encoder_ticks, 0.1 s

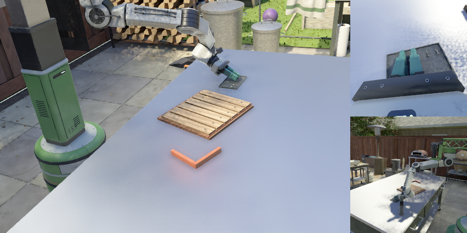R joints -25 81 -124 76 -148 90 131, 781 391 788, 88 -10 -46, -11 -99 0, 13. Torso joints 406. Base. Camera 1343 -1214 1559, -44 75 -50, 89 45 -10
1759,2965,635,2916,368,3076,3534,13,406,0,0,2048

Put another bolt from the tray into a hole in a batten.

1754,2955,635,2896,366,3070,3532,13,406,0,0,2048
